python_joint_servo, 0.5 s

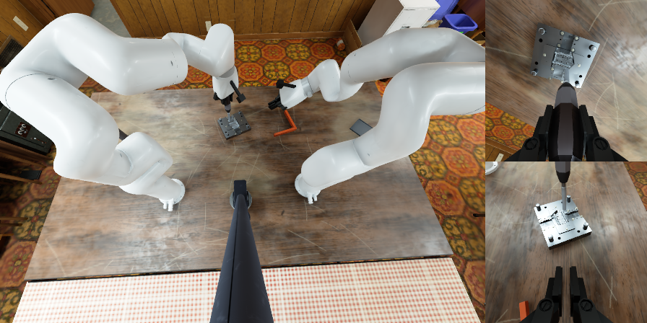R joints 12 -3 -13 144 61 60 47, 431 -182 150, 0 77 -64, 100 0 0, 8. L joints -48 -11 84 121 9 59 -108, 425 41 211, 5 3 -100, -64 77 -1, 29. Camera -104 -3 782, 36 -2 -93, -5 -100 0
right.servo_j([0.210, -0.058, -0.231, 2.508, 1.059, 1.052, 0.821])
right.gripper.move(0.008)
left.servo_j([-0.836, -0.184, 1.472, 2.111, 0.153, 1.028, -1.883])
left.gripper.move(0.029)

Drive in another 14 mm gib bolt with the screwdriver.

right.servo_j([0.210, -0.057, -0.231, 2.507, 1.059, 1.053, 0.820])
right.gripper.move(0.009)
left.servo_j([-0.985, -0.169, 1.600, 2.096, 0.139, 1.016, -1.898])
left.gripper.move(0.000)
